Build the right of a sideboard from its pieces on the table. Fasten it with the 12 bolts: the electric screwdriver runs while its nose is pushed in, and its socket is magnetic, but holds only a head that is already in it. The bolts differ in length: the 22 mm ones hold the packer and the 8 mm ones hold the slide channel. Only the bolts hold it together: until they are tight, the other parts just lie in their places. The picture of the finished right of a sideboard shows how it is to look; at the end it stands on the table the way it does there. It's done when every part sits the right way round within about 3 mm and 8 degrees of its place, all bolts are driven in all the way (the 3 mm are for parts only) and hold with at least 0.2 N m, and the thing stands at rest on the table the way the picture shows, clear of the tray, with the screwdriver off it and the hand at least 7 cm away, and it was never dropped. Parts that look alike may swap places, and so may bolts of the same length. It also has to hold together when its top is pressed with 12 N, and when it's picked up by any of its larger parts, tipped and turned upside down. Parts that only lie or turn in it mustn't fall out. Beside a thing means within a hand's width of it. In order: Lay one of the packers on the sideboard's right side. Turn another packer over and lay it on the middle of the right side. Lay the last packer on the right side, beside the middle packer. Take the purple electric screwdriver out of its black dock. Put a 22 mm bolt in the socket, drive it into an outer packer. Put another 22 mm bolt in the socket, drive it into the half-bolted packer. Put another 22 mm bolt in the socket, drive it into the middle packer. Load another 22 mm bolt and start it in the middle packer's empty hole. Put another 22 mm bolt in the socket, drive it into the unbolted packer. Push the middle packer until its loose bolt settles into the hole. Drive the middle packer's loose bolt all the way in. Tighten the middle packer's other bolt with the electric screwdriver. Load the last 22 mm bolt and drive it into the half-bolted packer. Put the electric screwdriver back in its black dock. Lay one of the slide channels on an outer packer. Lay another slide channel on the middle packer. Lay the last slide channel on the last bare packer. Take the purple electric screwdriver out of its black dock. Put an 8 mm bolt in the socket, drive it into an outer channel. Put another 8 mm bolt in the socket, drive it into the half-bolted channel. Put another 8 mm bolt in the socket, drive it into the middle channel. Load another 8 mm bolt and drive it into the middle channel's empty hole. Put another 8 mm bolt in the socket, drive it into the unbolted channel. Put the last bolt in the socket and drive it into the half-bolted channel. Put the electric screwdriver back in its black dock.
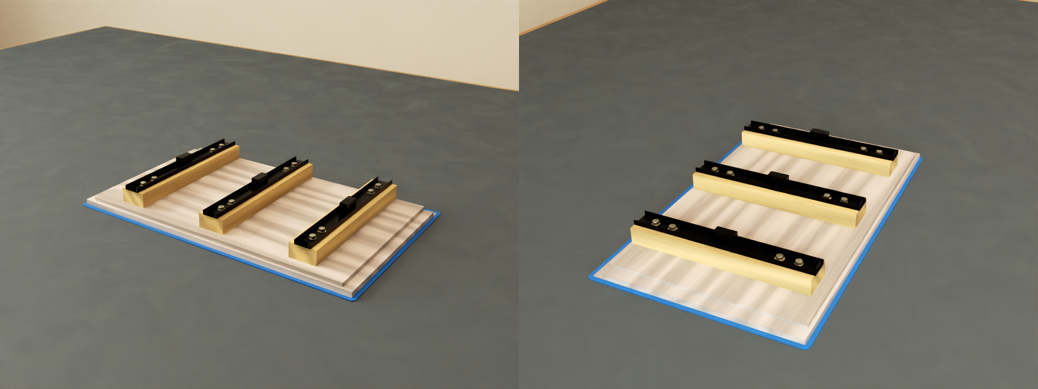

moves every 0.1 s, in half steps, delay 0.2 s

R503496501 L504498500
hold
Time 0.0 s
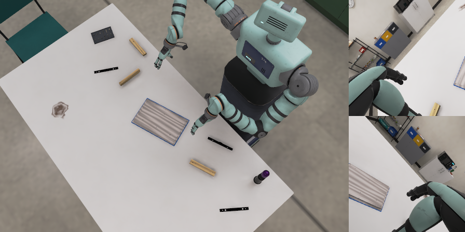C570 R465890472500600500424500436080t513490603i518589604m503589605e501819554 L509885376502600502577497563081t513510603i518411604m503411605e585886372

L503496501
hold
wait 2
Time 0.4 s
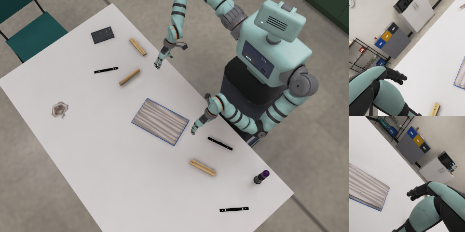C570 R465890472500600500424500436080t513490603i518589604m503589605e501818554 L509885377503600502577497563081t513510603i518411604m503411605e585886373

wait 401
B500501500
B500510500
L503498498 B500525500
B500536500
B500538500
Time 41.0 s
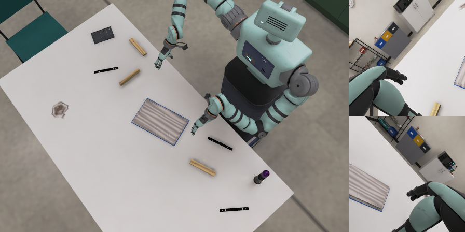C570 R467891470501600500424500436080t513490603i518589604m503589605e505819550 L511885374503600501577497563081t513510603i518411604m503411605e589886368

B500530500
R500500500 B500515500
hold
hold
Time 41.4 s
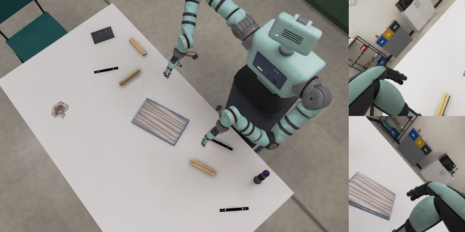C570 R478889456499600501424500435080t513490603i518589604m503589605e512819541 L523885360502600503577497563081t513510603i518411604m503411605e596886359

hold
hold
hold
hold
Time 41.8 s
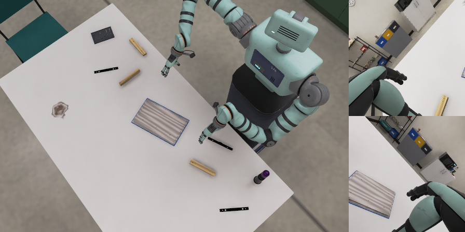C570 R474891461501600500424500436080t513490603i518589604m503589605e512819541 L519885365503600501577497563081t513510603i518411604m503411605e596886359

hold
hold
hold
hold
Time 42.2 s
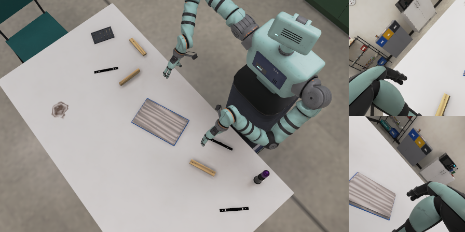C570 R477890458500600501424500435080t513490603i518589604m503589605e513819540 L521885362502600502577497563081t513510603i518411604m503411605e596886359

L503498501
R507502496e499502498 L507504496e504498482
R508512493e497508495 L508516493e504498463
R504528495e498514492 L504530495e499510462
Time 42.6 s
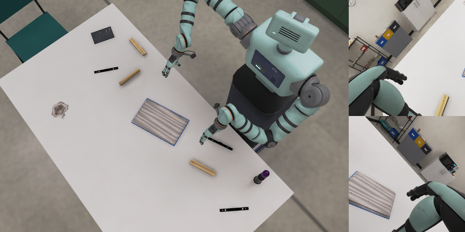C570 R476890459500600500424500436080t513490603i518589604m503589605e512819541 L520885364503600502577497563081t513510603i518411604m503411605e596886359

R502542499e497514486 L502542499e494534478
R500552500e495504475 L500550500e493558495
R500556500e492492461 L501556502e490570499
R500558500e497496458 L503560501e488576495
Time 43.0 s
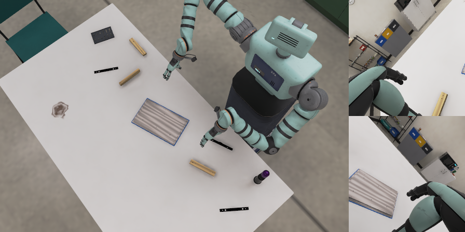C570 R476901458500600500424501435080t513490603i518589604m503589605e511823537 L521896363503600502577497563081t513510603i518411604m503411605e597892352

R508560498e500502456 L503560498e483568475
R515558498e507498455 L504558500e479568466
R521552500e514494455 L504550500e472574475
R523542503e520488459 L503540498e466574480
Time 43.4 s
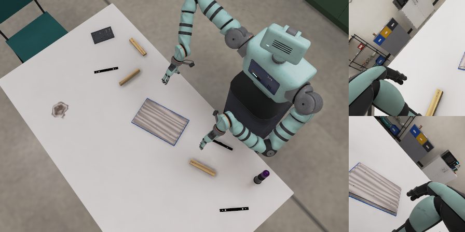C570 R473915458501600501423501436080t513490603i518589604m503589605e507831534 L521910363503600502577497563081t513510603i518411604m503411605e598904351

R522530506e525482463 L504528500e464566481
R518516508e528476468 L505516502e465554479
Re529472470 Le464540477
R505496504e526468469 Le466532476
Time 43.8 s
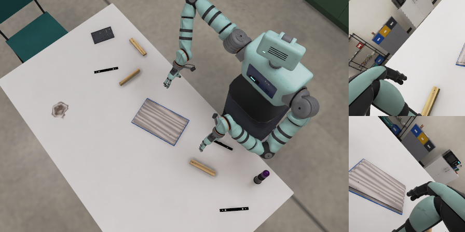C570 R476923458500600501423500436080t513490603i518589604m503589605e507835532 L521917363503600502577497563081t513510603i518411604m503411605e598912352

Re525468467 Le466532476
Re525468467 Le466534476
Re526470469 Le464534477
Re526470469 Le464534477
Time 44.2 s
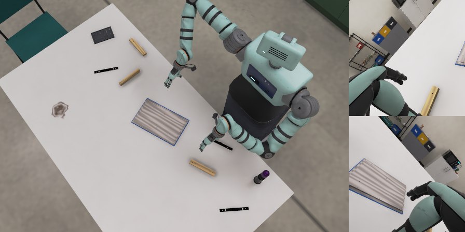C570 R476922458500600501423501436080t513490603i518589604m503589605e507835532 L521917363503600502577497563081t513510603i518411604m503411605e598912352

Re526470469 Le464534477
Re526470469 Le464534477
Re526470469 Le464534477
Re526470469 Le464534477
Re526470469 Le464534477
Re526470469 Le464534477
Re526470469 Le464534477
Re526470469 Le464534477
Re526470469 Le464534477
Re526470469 Le464534477
Re526470469 Le464534477
Re526470469 Le464534477
Re526470469 Le464534477
Re526470469 Le464534477
Re526470469 Le464534477
Re526470469 Le464534477
Re526470469 Le464534477
Re526470469 Le464534477
Re526470469 Le464534477
Re526470469 Le464534477
Re527470471 Le464534477
Re527470471 Le464534477
Re527470471 Le464534477
Re527470471 Le464534477
Re527470471 Le464534477
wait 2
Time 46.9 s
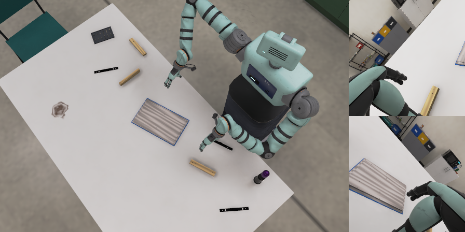C570 R476923458500600501423501436080t513490603i518589604m503589605e507835532 L521917363503600502577497563081t513510603i518411604m503411605e598912352

R503496501
hold
hold
hold
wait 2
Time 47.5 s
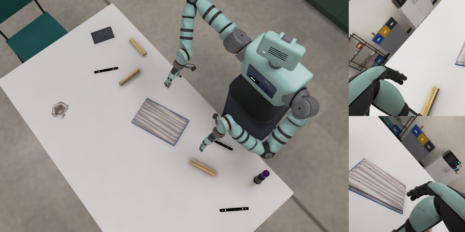C570 R476923459500600500424500436080t513490603i518589604m503589605e507835533 L521917363503600502577497563081t513510603i518411604m503411605e598912352

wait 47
L511492487500492500500
L524488470500482500500
L539484451500472500500
L552480429500462500500e517518513
L558478419498456501500
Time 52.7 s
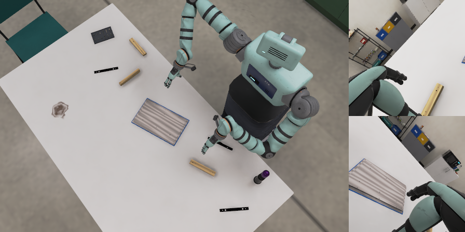C570 R476923459500600500424500436080t513490603i518589604m503589605e507835533 L525915356502600502568497573081t513510603i518411604m503411605e600915353

L557476417498454501500e495534567
L559482421499458498500e486530577
L562488423498466497500e494516542
L563492425497476499500
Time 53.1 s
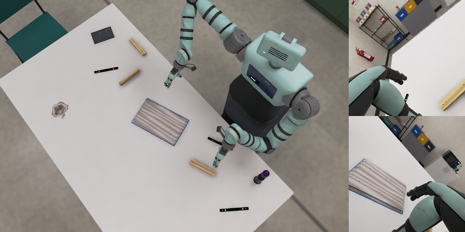C570 R476922459500600500424500436080t513490603i518589604m503589605e507835533 L536911340500600504545497589081t513510603i518411604m503410605e601919361

L567498428497484499500
L569504427497496499500
L569510427497506499500e582500430
L571516430500516500500
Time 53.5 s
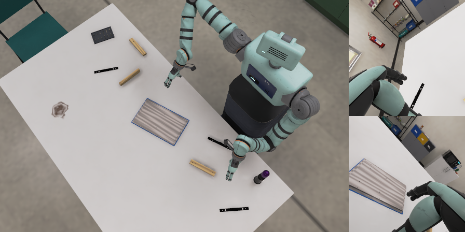C570 R476923459500600500424500436080t513490603i518589604m503589605e507835533 L552911321500600503531497595081t513510603i518411604m503410605e607922360

L571518435500524500500
L573522438500534500500
L575526442500540500500
L578526442500544500500
